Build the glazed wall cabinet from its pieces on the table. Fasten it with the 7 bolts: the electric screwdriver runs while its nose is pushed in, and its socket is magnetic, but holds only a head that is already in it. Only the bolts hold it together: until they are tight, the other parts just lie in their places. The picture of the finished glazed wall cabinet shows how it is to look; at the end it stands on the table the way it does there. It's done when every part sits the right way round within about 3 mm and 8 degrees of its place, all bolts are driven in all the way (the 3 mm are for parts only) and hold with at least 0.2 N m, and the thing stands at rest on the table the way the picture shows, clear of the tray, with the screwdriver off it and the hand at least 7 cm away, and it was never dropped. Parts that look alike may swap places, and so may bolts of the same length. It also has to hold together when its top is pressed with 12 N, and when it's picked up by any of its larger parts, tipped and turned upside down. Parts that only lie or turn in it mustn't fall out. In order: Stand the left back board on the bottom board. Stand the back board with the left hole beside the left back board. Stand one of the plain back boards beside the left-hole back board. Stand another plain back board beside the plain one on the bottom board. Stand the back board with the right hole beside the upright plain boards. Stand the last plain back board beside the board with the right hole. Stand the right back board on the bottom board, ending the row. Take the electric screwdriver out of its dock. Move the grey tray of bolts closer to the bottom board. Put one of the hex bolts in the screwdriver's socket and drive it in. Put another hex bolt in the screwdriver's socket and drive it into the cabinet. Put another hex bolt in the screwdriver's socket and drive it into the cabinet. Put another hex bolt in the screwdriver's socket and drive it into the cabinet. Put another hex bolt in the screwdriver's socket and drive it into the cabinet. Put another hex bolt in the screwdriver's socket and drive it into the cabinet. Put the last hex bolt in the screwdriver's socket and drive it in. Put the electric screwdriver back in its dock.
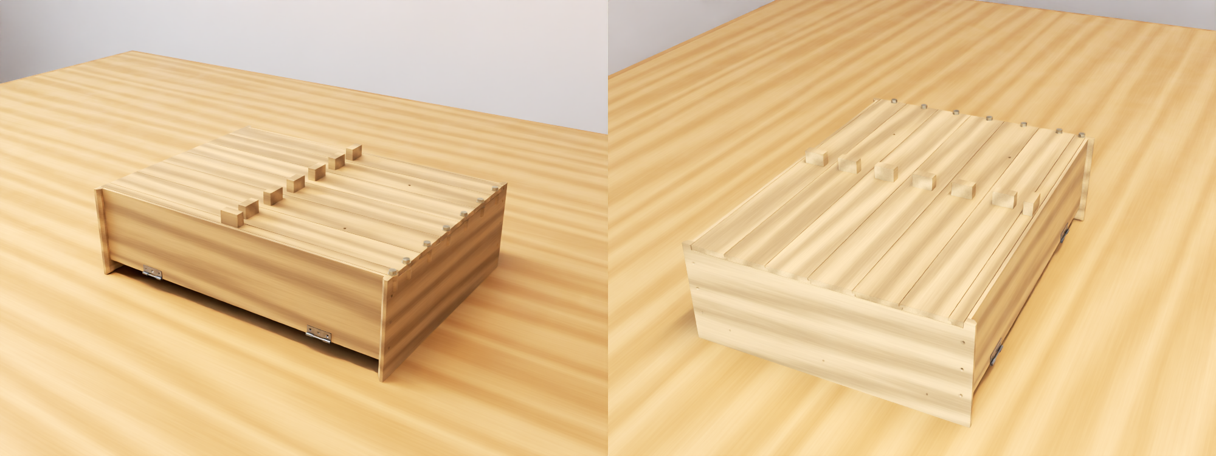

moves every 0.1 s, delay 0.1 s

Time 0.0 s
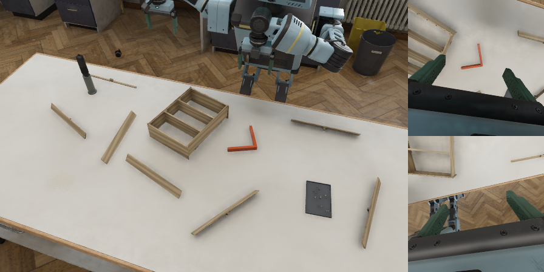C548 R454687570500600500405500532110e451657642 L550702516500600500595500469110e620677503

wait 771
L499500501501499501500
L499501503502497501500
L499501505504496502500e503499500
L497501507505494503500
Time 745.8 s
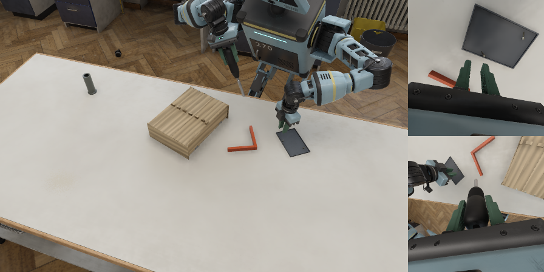C548 R527695521535591476409539513036e477681595 L586763489498600502539503408020e661690494

L508511497498508498500
L503513499
L501512500
R500499500 L500507499
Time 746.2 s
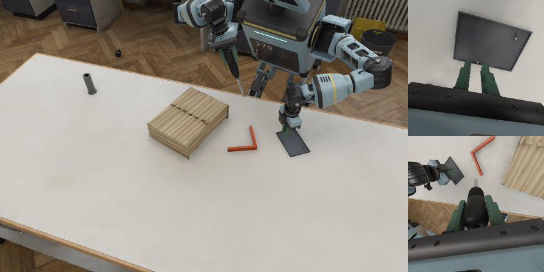C548 R527696521535591476409539513036e476681595 L589768488501600500529500404020e662690494

L500505500
L500503500
hold
hold
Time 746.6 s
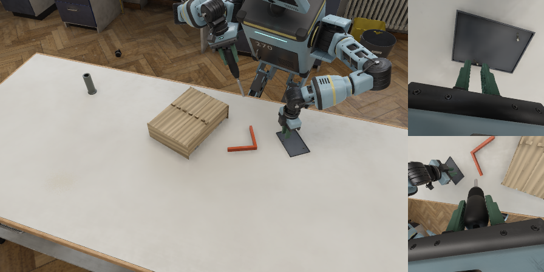C548 R527695521535591476409539513036e476681595 L589770488501600500530500405020e662692494

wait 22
L500503500
L500510500
L500515499
L500515500
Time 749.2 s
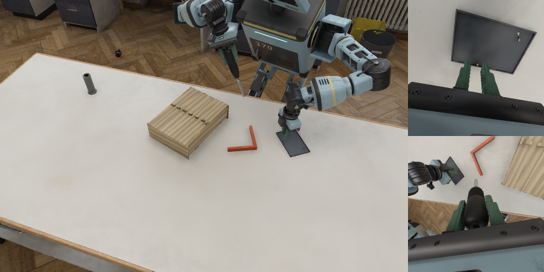C548 R527695521535591476409539513036e476681595 L589772488500600500530500405020e661692494

L499513500500501500500
L500509499
L501506500
L500504500
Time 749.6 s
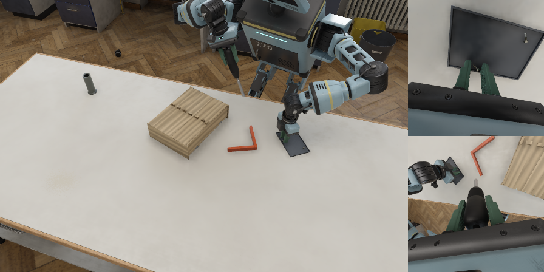C548 R527696521535591476409539513036e476681595 L588778487501600500529500404020e660695493

L500503500
hold
L501501500500500500497
hold
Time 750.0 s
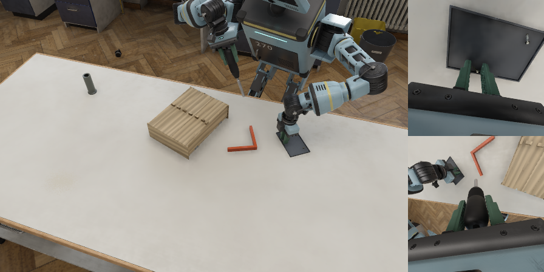C548 R527695521535591476409539513036e476681595 L588779487501600500529500404020e660696493

L500501500500500500497
hold
L500501500500500500497
hold
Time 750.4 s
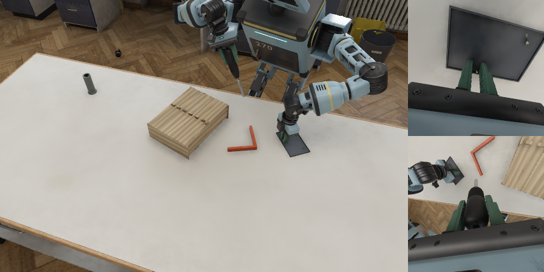C548 R528695521535591476409539513036e476681595 L589779487501600500529500404014e660696493

L500501500500500500497
hold
L500500500500500500497
hold
